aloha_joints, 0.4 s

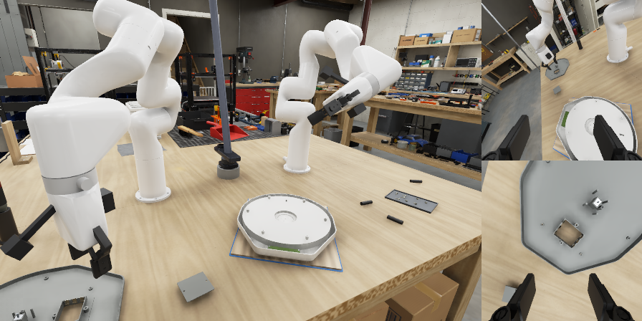R joints 39 20 -63 125 23 49 22, 501 -498 116, 0 1 -100, -87 -50 0, 72. L joints 50 -21 -38 135 61 62 -139, 439 89 337, 0 -91 -42, -87 21 -45, 84. Camera 978 -419 456, -84 41 -34, 43 90 2
[0.866, -0.361, -0.664, 2.354, 1.058, 1.078, -2.427, 0.94, 0.689, 0.341, -1.097, 2.174, 0.409, 0.855, 0.386, 0.81]

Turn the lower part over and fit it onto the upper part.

[0.866, -0.360, -0.665, 2.354, 1.058, 1.079, -2.428, 0.94, 0.619, 0.444, -1.077, 2.135, 0.527, 0.855, 0.574, 0.81]
